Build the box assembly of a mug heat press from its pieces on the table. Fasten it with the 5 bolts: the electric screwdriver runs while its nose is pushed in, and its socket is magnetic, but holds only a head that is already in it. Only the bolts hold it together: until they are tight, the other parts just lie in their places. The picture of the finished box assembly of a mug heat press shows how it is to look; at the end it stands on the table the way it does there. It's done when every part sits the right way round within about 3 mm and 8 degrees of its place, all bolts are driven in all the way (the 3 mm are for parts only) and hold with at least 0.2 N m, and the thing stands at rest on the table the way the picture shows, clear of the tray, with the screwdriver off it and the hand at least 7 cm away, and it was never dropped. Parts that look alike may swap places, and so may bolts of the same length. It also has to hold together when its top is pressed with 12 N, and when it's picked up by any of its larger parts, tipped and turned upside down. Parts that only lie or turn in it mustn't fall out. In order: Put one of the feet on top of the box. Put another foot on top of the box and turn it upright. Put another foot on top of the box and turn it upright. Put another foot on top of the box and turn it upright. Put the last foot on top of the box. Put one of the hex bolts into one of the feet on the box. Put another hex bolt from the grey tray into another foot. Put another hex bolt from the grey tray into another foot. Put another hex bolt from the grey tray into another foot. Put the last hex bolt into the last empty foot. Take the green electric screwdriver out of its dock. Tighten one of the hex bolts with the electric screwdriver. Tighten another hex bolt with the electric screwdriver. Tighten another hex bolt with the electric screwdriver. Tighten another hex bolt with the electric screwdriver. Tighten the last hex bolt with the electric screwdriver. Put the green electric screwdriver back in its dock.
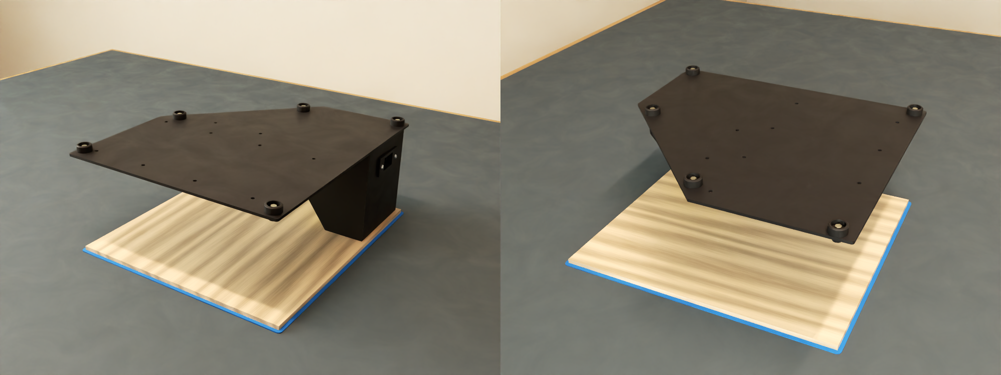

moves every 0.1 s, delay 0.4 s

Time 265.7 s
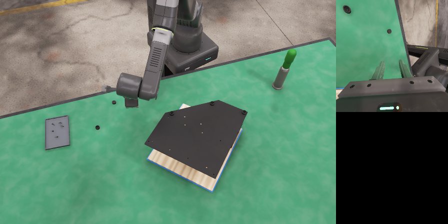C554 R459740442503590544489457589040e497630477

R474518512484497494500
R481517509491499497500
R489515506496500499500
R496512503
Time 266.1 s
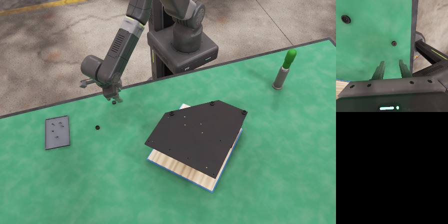C554 R446748448524595519476487596040e484630483

R500507502
R501503501
hold
hold
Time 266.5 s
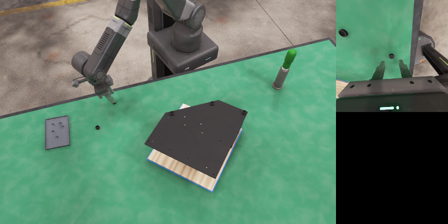C554 R439755451528596508474500597040e475633486

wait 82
R500501500
R500504500
R500507500500500500492
R500510500
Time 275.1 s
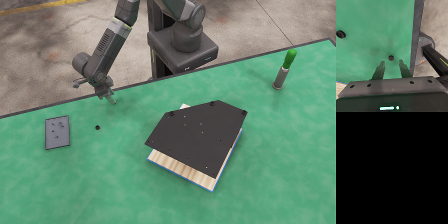C554 R439756451528596508474500597040e474634486

R500510499
R500508499
R501506500
R501504500
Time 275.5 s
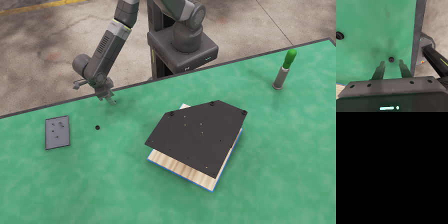C554 R438759451528596508474500597036e474635485

hold
R500500500
R500500501500500500479
hold
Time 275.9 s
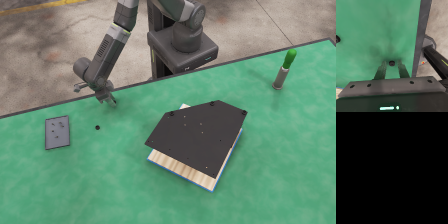C554 R438762451528596508474500597032e472637483

hold
hold
hold
hold
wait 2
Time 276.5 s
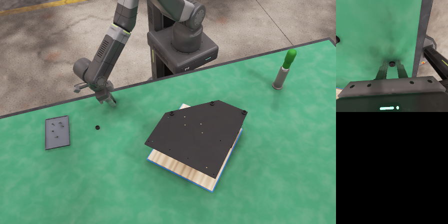C554 R438762450528596508474500597017e472637483

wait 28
R501497501
R501492501
R501482500
R501470500501499501500
R501459501502498502500
R500451502505497503500
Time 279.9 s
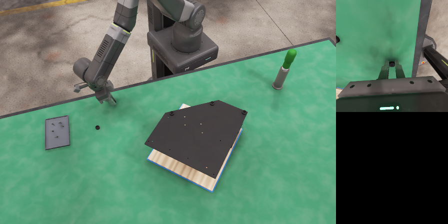C554 R438762451528596508474500597016e472637483

R503448500508497505500
R509449494510496508500
R518455488510495510500
R528465482510495511500
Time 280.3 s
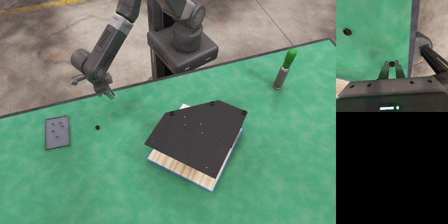C554 R438745451525596512472496596016e479629489

R535477477509495512500
R539488474508495513500
R540495472506495514500
R541498471504496515500
